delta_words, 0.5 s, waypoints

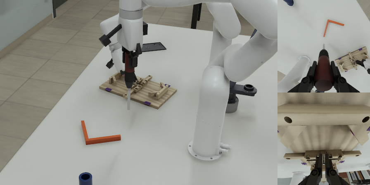R 2 836 1542, 42 88 -19, 50 -5 86, 6. L -8 561 1166, 1 100 0, -50 0 87, 34. Camera 896, 2 51 86, 100 -4 0

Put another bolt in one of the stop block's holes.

R down 2 tipaway 1 tipright 2 close 6 L up 1 close 34
